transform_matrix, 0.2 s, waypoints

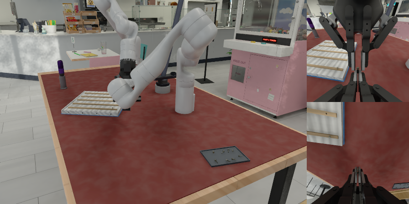R 352 278 140, 18 38 -91, -91 42 0, 12. L 366 307 107, -38 -82 -42, -91 42 0, 2. Camera 730 1251 489, -44 -82 -36, -88 47 0
right matrix: -0.380 -0.907 0.181 0.352 -0.822 0.421 0.383 0.278 -0.424 -0.003 -0.906 0.140; gripper: 0.012
left matrix: -0.178 -0.908 -0.380 0.366 -0.381 0.419 -0.824 0.307 0.907 -0.002 -0.420 0.107; gripper: 0.002

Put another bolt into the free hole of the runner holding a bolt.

right matrix: -0.379 -0.908 0.176 0.354 -0.823 0.418 0.384 0.282 -0.423 0.001 -0.906 0.135
left matrix: -0.178 -0.908 -0.380 0.366 -0.381 0.419 -0.824 0.308 0.907 -0.003 -0.420 0.108; gripper: 0.000
